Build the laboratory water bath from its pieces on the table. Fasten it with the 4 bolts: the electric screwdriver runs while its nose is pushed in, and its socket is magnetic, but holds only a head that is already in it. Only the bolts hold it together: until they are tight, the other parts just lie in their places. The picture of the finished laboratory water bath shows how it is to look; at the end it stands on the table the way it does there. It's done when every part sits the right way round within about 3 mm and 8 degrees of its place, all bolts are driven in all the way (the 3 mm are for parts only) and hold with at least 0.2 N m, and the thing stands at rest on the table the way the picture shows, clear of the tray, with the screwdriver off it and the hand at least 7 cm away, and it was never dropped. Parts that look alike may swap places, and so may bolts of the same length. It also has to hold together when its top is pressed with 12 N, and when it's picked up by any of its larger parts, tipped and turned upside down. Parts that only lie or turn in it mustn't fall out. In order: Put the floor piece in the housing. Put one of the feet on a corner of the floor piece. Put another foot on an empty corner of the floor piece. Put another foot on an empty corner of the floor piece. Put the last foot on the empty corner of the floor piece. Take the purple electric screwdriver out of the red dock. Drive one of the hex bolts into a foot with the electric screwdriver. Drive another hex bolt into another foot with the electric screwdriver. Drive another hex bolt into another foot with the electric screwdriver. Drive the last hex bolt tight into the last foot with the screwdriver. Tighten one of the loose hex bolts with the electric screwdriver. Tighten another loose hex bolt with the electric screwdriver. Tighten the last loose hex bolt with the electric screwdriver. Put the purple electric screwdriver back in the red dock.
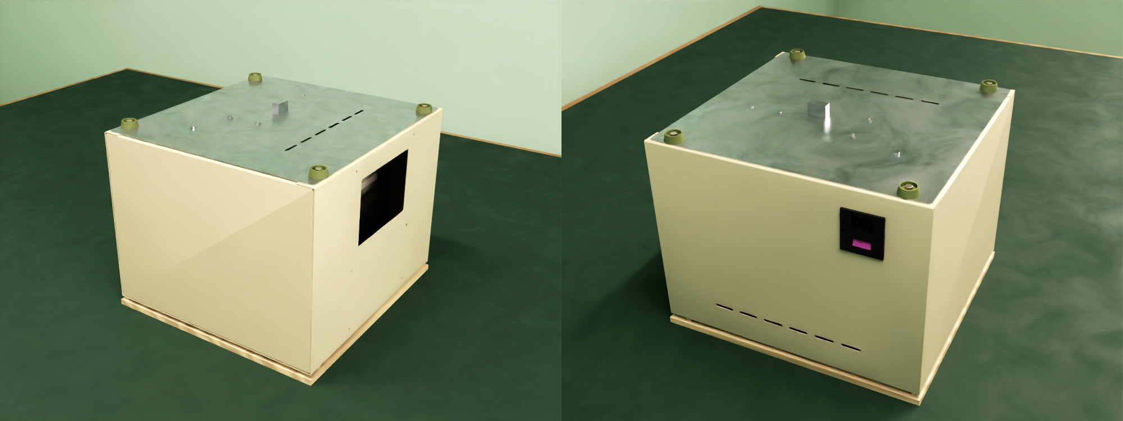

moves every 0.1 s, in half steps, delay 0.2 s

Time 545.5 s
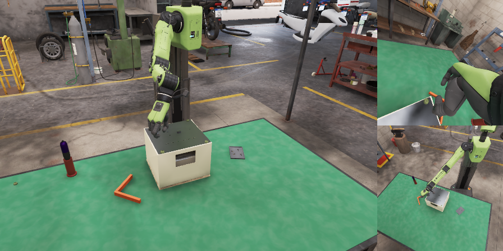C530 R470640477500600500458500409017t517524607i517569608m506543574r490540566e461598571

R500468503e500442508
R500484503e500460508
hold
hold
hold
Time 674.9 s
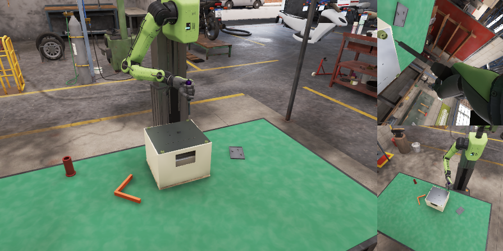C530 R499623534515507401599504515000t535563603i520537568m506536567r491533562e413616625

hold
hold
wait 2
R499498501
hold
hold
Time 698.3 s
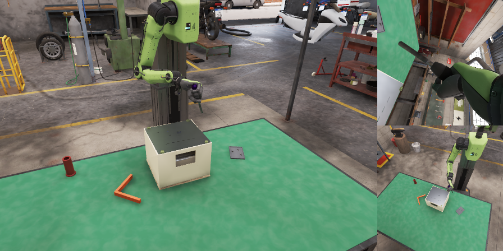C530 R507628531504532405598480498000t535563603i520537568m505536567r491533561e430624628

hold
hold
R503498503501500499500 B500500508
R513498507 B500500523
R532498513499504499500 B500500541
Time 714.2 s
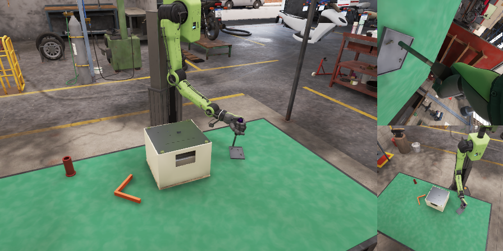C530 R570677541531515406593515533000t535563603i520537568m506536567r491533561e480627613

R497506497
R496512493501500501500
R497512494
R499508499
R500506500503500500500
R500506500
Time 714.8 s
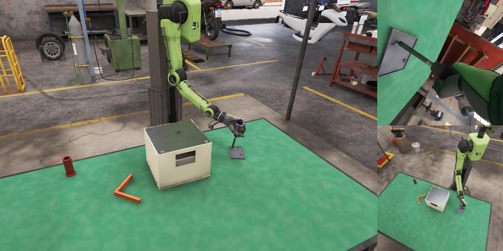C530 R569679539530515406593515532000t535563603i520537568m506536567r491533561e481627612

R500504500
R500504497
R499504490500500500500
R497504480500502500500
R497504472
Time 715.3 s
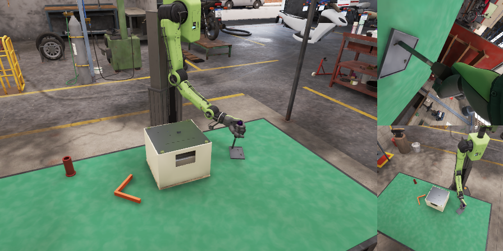C530 R569680539530516406594515532000t535563603i520537567m506536567r491533562e483626611

R497504469
R496504467499502501500
R495502466i502509490
R493502465499502499500
R495502463499502499500
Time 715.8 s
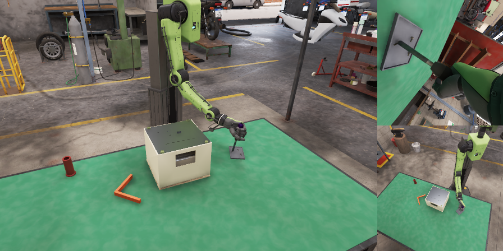C530 R568681531528517405594515530000t535563603i520537567m506536567r491533562e485625605

R496502467497502500500
R496502470497502500500i501509490
R496502476
R497502480
R497502483497502500500
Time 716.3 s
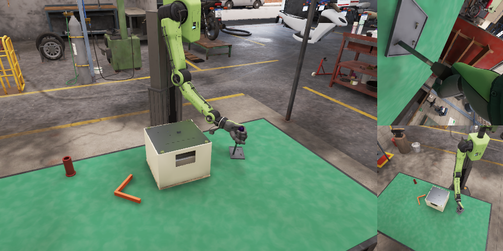C530 R567681523525517405595515528000t535563603i520537567m506536567r491533562e488623599

R497502486
R494502489
R490502493i500509490
R489502494
R490502493
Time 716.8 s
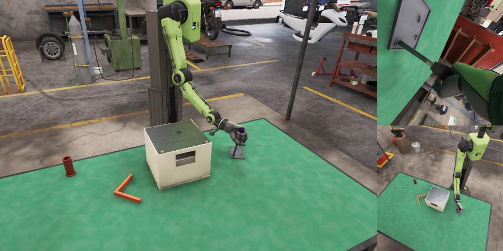C530 R567680520524516404595515527000t535563603i520537568m506536567r491533562e489622597

R492502497
R493502504
R493502507
R491502506
Rm499508494
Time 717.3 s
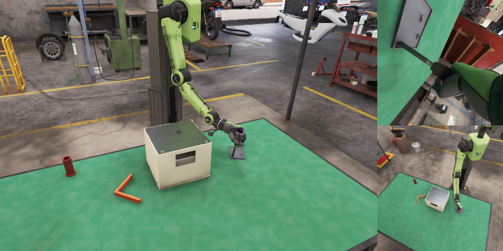C530 R565680520525516404595515527000t535564603i520537568m506536567r491533561e487622597

R493502504
R491504503
R494504503500500503500i501509489
R496502504
R497500506
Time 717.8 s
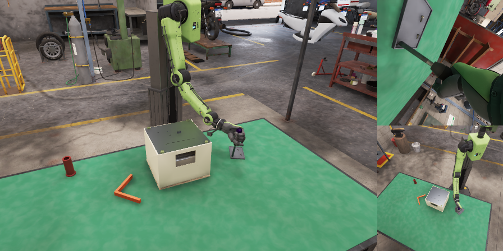C530 R564680519524516404595513527000t535564603i520538568m505536567r491533561e487622597

R499496507
R499490507m500508494
R500484506499498501500
R501484504
R501490504r498510492
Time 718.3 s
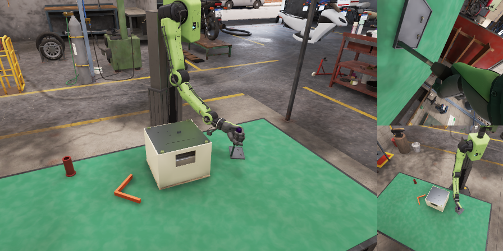C530 R563679520525516404595515527000t535564603i520537568m505536567r491533561e484623599

R501494501
hold
R501498501
hold
Rm500509494r499510491
hold
Rr500510491
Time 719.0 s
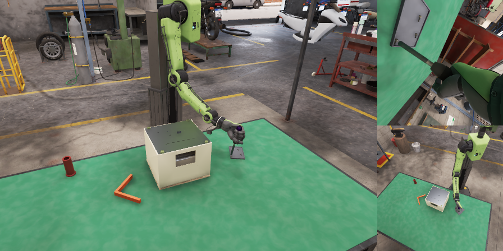C530 R564678520525515404595515527000t535564603i520537568m505536567r490533561e483624599

hold
hold
hold
Rm501509494
hold
hold
hold
hold
Rm499508494r499510492
hold
hold
hold
hold
hold
hold
hold
hold
hold
Rm500509494
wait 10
Rr498510492
hold
hold
R503480500499500499500
R504456501499498496500
R506436509496496490500r499510492
R506426517490494484500
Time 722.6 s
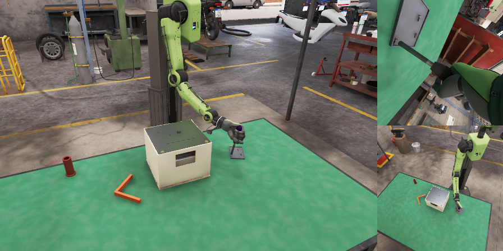C530 R564676520525515404595515527000t535564603i520537568m505536567r490533562e483624599

R501432524489494486500
R497446528489494489500r500510491
R497468520492496494500i502509489
R500486508
hold
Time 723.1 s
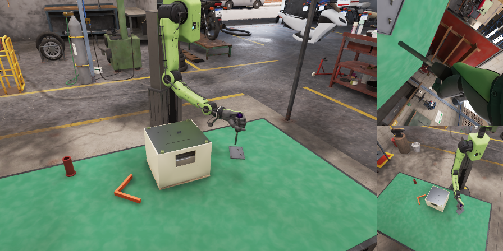C530 R565658525531503405595506531000t535564603i520537568m506536567r491533561e473626604

Rr499510492
Ri501509489
B500500501
R503498506 B500500506
R514498511501500499500 B500500516
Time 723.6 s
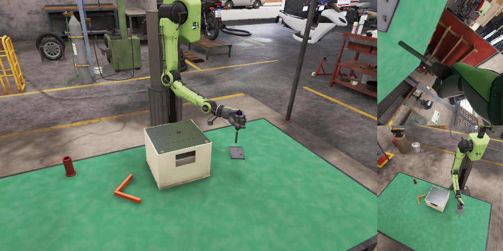C530 R565657526531502405595507531000t535564603i520537568m506536567r491533561e473626605

R530500521i500509489 B500500528
R542498531500500500500 B500500539
R545500534 B500500548
R541498536500498500500 B500500556
R535498536 B500500564
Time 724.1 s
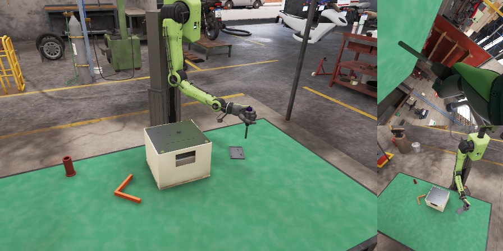C530 R589657543543501410590506543000t535564603i520537568m506536567r491533561e486626609

R529500533 B500500570
R525498528 B500500574
R518498527 B500500577
R511500520501498501500 B500500578
R506498514 B500500579
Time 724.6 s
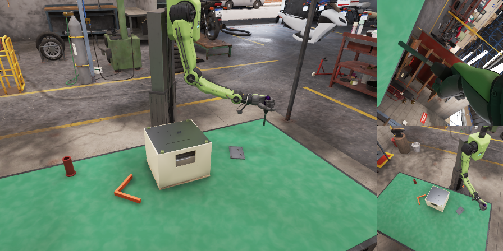C530 R624657585566501425575506566000t535564603i520537568m506536567r491533561e508626619

R501498507 B500500576
R497498500500500500500 B500500574
R496498490r498510492 B500500569
R494498483 B500500562
R492498474 B500500555
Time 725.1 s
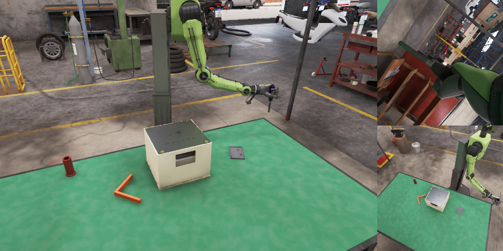C530 R643657630584501446553506584000t535564603i520537567m506536567r491533561e521626629

R490500465i501509489 B500500547
R490500459r499510492 B500500537
R490498453501500499500 B500500526
R492498446501500501500 B500500516
R493498445501500501500
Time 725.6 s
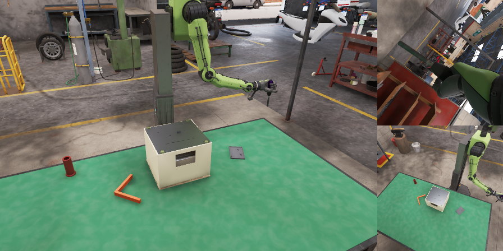C530 R646657647592501460540506592000t535564603i520537567m505536567r490533561e526627629

R495498449r500510492
R495500460501500501500
R496500476
R500500492499500501500
R501498501
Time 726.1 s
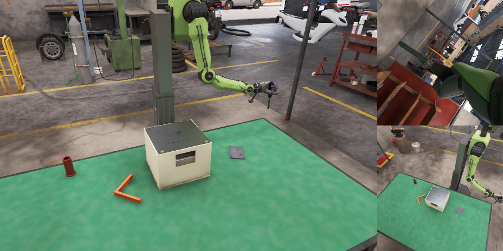C530 R644657637592502461539506592000t535564603i520537567m506536567r491534561e524626621

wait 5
Rr499510492
hold
hold
hold
hold
Rm499509494
hold
hold
R494502494496500501500
R480512474486500503500
